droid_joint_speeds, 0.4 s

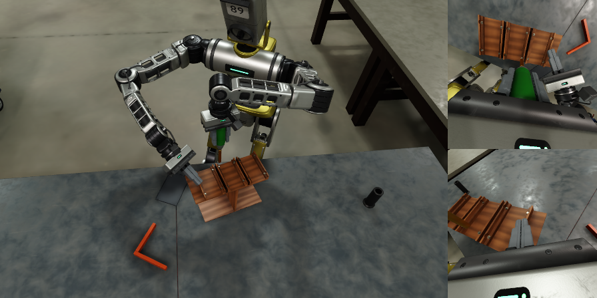R joints 83 37 -91 90 -63 32 -40, 533 6 980, 24 82 -52, 96 -28 0, 0. L joints 117 19 -92 85 -68 99 109, 440 50 1121, 4 4 -100, 67 -75 0, 33. Torso joints 396. Base. Camera 1042 269 1880, -59 -20 -78, -36 93 3

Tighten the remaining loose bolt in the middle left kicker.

[0.00, 0.00, 0.00, 0.00, 0.00, 0.00, 0.00, 0.95, -0.04, 0.02, -0.02, 0.06, -0.03, -0.06, 0.03, 1.00, -0.001, 0.000, 0.000, 0.000]
